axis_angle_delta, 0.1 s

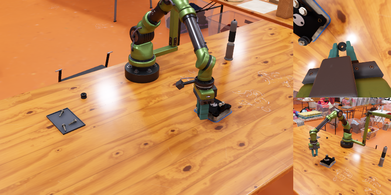R 477 -59 68, 2 4 -100, 90 -44 1, 25. Camera 1199 -852 815, -68 50 -54, 59 81 1

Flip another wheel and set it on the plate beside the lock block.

position: -0.2 1.7 0.4; rotation: 0.90 -0.43 0.06 8.9; gripper: 0.0
